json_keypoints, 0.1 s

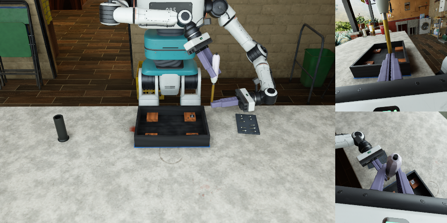R 462 181 255, 40 51 -76, 78 -62 0, 28. L 460 189 100, 10 -99 -10, -100 -10 0, 2. Base. Camera 1538 -31 781, -83 1 -56, 1 100 0
{"right": {"points": [414.3, 120.0, 346.6, 443.4, 195.8, 255.0, 481.2, 166.0, 255.0]}, "left": {"points": [448.0, 307.7, 111.0, 448.8, 187.8, 99.6, 470.6, 189.9, 99.5]}, "base": [0.0, 0.0, 0.000]}

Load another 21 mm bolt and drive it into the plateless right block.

{"right": {"points": [413.9, 119.8, 347.4, 454.1, 187.0, 255.9, 469.9, 174.5, 255.9]}, "left": {"points": [446.9, 307.7, 111.2, 442.6, 187.1, 99.7, 476.3, 190.7, 99.6]}}
